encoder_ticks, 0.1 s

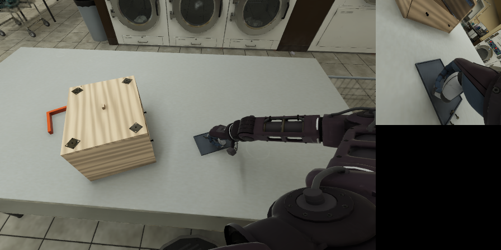R joints 39 75 -77 105 46 -24 28, 417 -300 18, 0 -1 -100, 92 40 0, 0, tips 15 33 90, 16 44 92, 5 37 55, -8 35 49, -18 34 45. Torso joints 673. Base. Head -26 51. Camera 118 -36 628, 56 -27 -78, -44 -90 0
2488,2901,1170,3245,2571,1780,2366,0,15,33,90,16,44,92,5,37,55,-8,35,49,-18,34,45,673,0,0,2048,1754,2633

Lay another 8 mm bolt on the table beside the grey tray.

2486,2903,1174,3242,2570,1780,2375,0,15,37,89,16,40,89,5,37,55,-8,35,49,-18,34,45,673,0,0,2048,1756,2633
